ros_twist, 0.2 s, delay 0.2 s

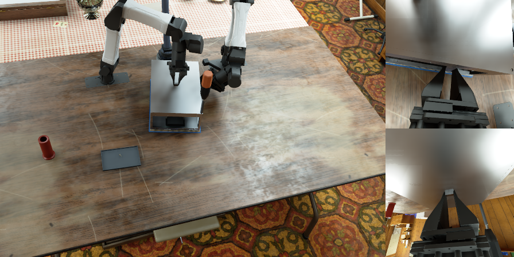R 273 -33 898, 46 -13 -88, 24 97 -2, 17. L 226 83 826, -17 -69 -71, -97 24 0, 16. Camera 1401 -410 2071, -58 25 -78, 29 95 9

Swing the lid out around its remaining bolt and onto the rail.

right_twist: {linear: {x: 0.000, y: 0.000, z: 0.000}, angular: {x: -0.01, y: 0.00, z: 0.01}}
right_gripper: {position: 0.007}
left_twist: {linear: {x: 0.000, y: 0.000, z: 0.000}, angular: {x: 0.00, y: 0.00, z: 0.00}}
left_gripper: {position: 0.006}
